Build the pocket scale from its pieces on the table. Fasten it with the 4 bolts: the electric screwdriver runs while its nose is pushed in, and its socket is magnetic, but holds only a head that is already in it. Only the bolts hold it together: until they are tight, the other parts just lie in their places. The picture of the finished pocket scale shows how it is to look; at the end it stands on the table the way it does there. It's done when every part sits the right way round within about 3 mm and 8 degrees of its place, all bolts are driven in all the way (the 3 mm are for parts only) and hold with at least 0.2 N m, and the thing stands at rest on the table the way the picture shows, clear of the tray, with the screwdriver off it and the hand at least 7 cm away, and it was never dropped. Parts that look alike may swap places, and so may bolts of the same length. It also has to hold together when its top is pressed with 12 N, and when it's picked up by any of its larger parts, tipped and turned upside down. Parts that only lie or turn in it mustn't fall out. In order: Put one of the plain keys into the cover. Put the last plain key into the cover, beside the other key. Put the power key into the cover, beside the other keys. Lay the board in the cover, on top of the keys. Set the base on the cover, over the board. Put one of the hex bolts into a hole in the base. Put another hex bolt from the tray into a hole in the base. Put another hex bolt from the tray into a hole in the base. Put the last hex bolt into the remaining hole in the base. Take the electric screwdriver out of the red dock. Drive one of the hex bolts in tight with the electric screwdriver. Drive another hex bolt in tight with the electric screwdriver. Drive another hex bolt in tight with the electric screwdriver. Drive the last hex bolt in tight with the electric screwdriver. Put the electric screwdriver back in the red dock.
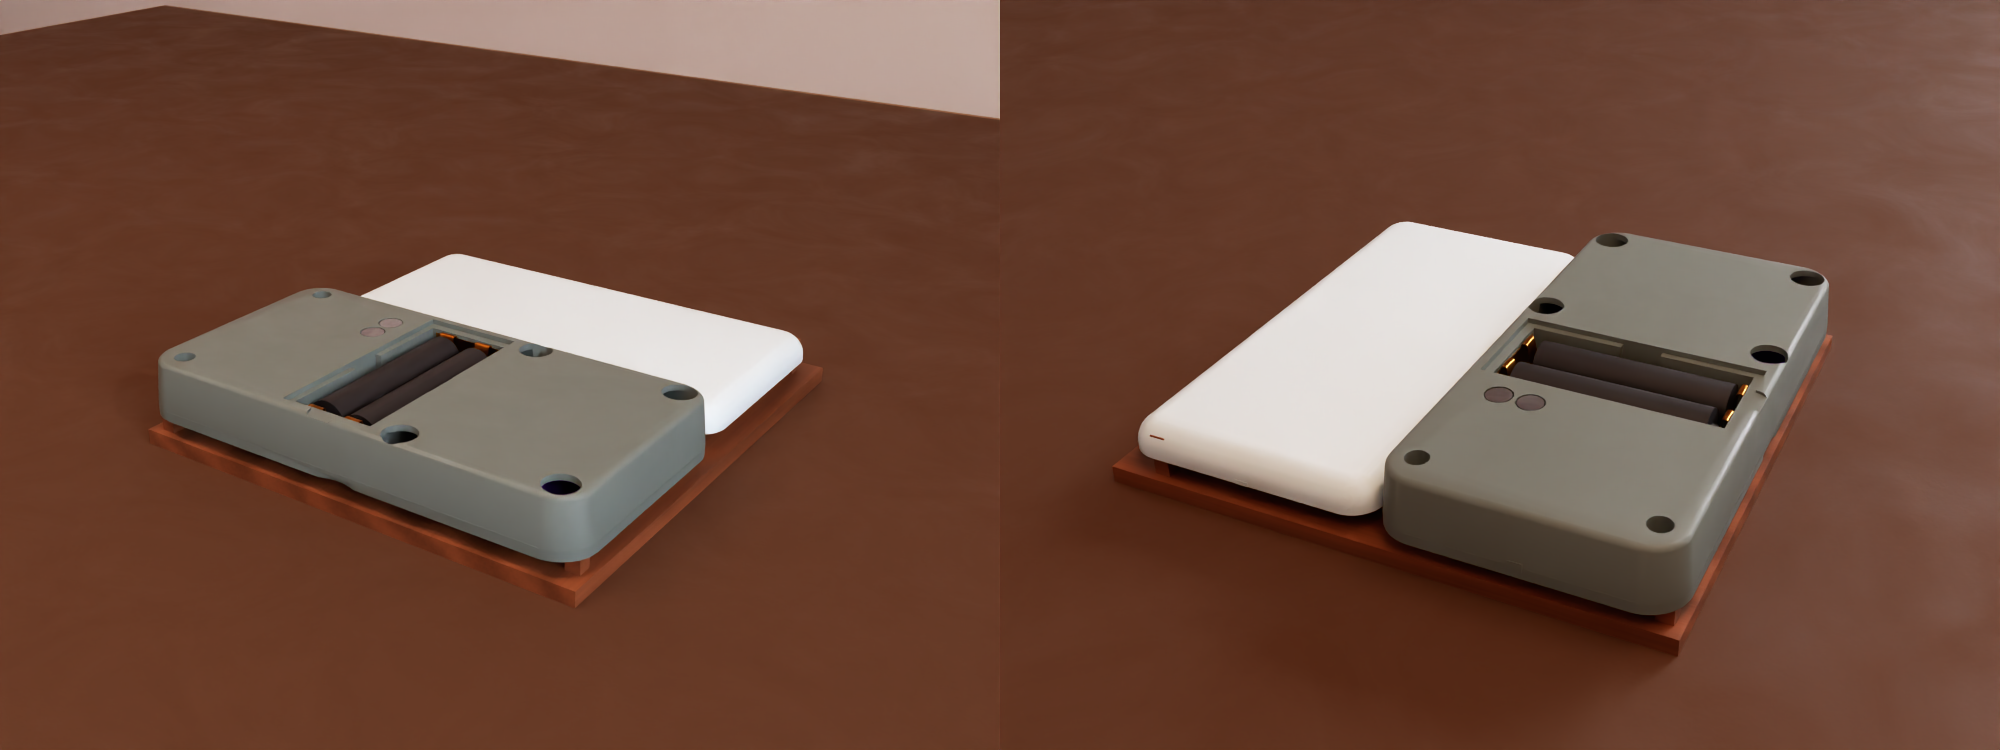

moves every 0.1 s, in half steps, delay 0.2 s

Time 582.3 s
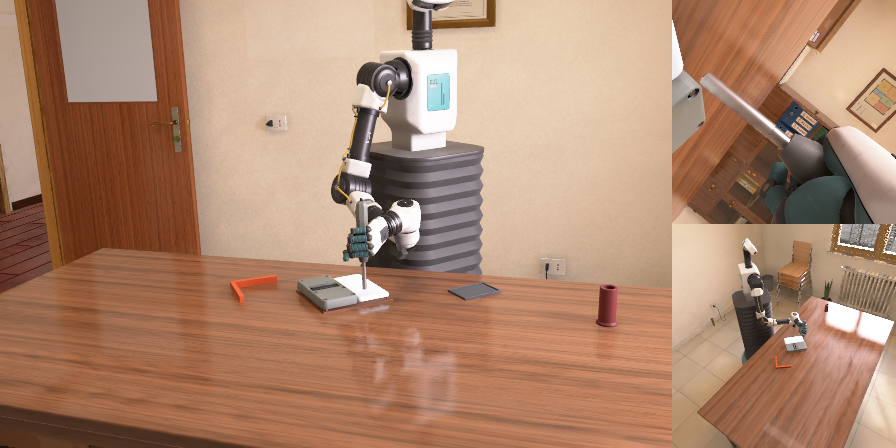C514 R494626672401512492510515402000t535564603i520538568m506537568r491533564l478531561e506608769

hold
hold
R502496500500500500500l500508487
hold
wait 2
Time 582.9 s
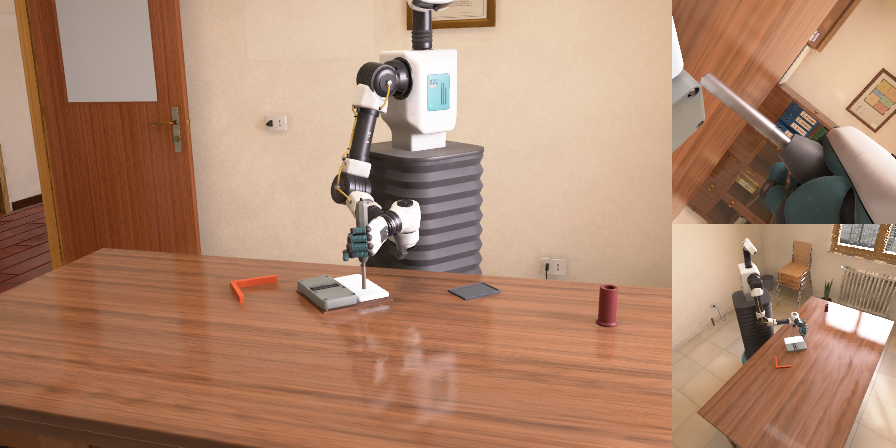C514 R494626672401511492510515402000t535564603i520538568m505537568r491533564l478531561e506608769

hold
Rr499510488
hold
Rm500509490
hold
hold
hold
hold
hold
hold
hold
hold
hold
hold
Rm500509489
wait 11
R496496501
R486498498
R478500497
R478500495m500509490
R482498496
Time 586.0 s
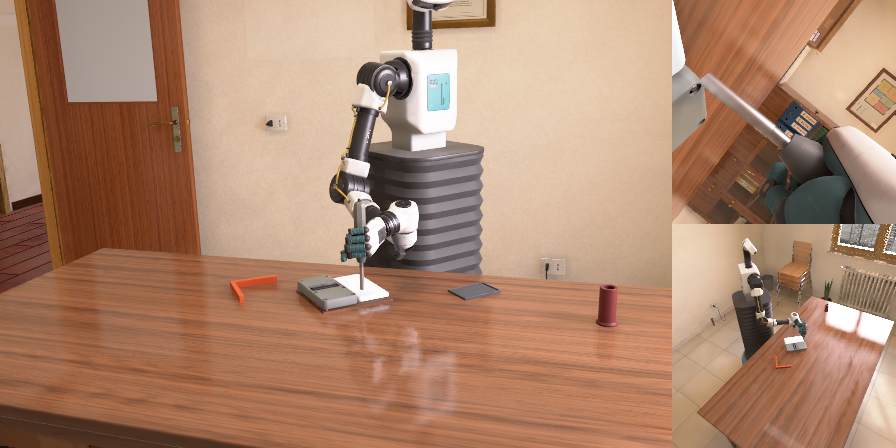C514 R492626671401511492510516402000t535564603i520538568m505536568r491533564l478531561e505608769

R488498498
R492498501
R494498501l499508488
R496498499
